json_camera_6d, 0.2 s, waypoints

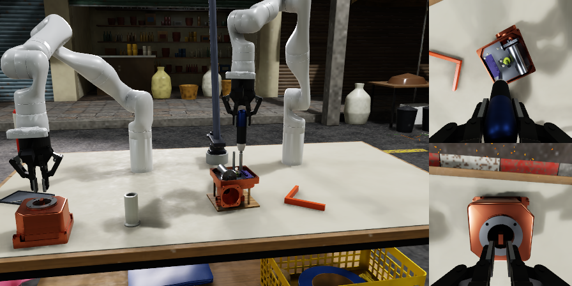R -467 106 1006, 0 97 25, -97 5 -22, 16. L 90 -77 1242, 0 97 26, -98 -5 18, 32. Camera 513, 0 -97 -25
{"right": {"position": [-0.467, 0.106, 1.006], "rotation": [0.225, 0.246, -0.943, -0.974, 0.053, -0.218], "gripper": 0.016}, "left": {"position": [0.090, -0.077, 1.242], "rotation": [-0.191, 0.254, -0.948, -0.982, -0.054, 0.184], "gripper": 0.032}}

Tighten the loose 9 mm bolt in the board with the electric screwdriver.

{"right": {"position": [-0.467, 0.106, 1.006], "rotation": [0.225, 0.246, -0.943, -0.974, 0.053, -0.218], "gripper": 0.016}, "left": {"position": [0.091, -0.073, 1.243], "rotation": [-0.192, 0.251, -0.949, -0.981, -0.054, 0.184], "gripper": 0.022}}
